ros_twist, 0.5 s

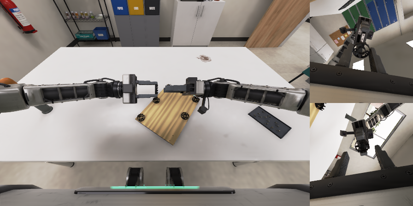R 411 -51 165, 0 100 0, -64 0 77, 61. L 409 1 165, 0 -100 1, 77 0 64, 37. Base. Head 0 52. Camera 115 0 455, 62 0 -79, 0 -100 0

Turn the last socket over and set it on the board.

right_twist: {linear: {x: -0.003, y: 0.036, z: 0.002}, angular: {x: 0.01, y: 0.01, z: 0.01}}
right_gripper: {position: 0.059}
left_twist: {linear: {x: 0.000, y: 0.000, z: 0.000}, angular: {x: 0.00, y: 0.00, z: 0.00}}
left_gripper: {position: 0.027}
cmd_vel: {linear: {x: 0.000, y: 0.000}, angular: {z: 0.000}}
head: {pan: 0.00, tilt: 0.00}
